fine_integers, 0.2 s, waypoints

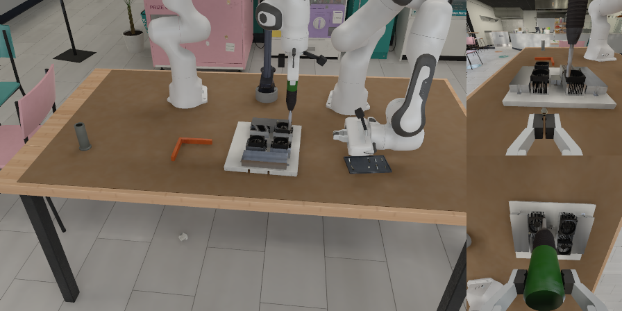R 384 114 288, -1 1 -100, 100 0 -1, 37. L 449 279 104, 0 -100 -1, -100 0 0, 2. Camera 1746 107 939, -80 -12 -59, -13 99 -3
38380,11375,28789,-22168,-22067,-67,3693,44919,27852,10353,12110,-12156,12088,218

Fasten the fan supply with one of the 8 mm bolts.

38379,11340,28500,-22185,-22064,-109,2734,44900,27872,10350,12111,-12155,12087,389
